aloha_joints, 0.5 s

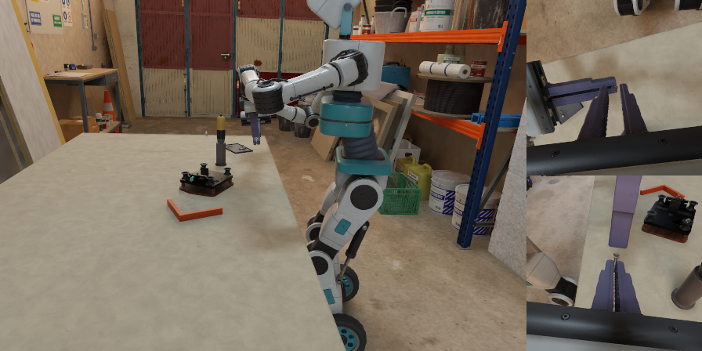R joints 22 20 -26 100 83 -87 125, 386 6 106, -18 83 -53, 98 12 -14, 4. L joints 69 39 -73 114 -91 76 -100, 387 36 150, -6 -43 -90, -18 89 -42, 19. Torso joints 359. Base. Camera 131 1553 491, 13 -94 -32, -99 -15 4
[1.208, 0.681, -1.280, 1.981, -1.595, 1.328, -1.751, 0.15, 0.384, 0.357, -0.451, 1.741, 1.453, -1.514, 2.185, 0.03, 0.359, 0.000, 0.000, 0.000]

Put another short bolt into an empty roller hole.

[1.178, 0.683, -1.286, 1.972, -1.611, 1.294, -1.772, 0.15, 0.384, 0.357, -0.451, 1.741, 1.454, -1.515, 2.185, 0.00, 0.359, 0.000, 0.000, 0.000]
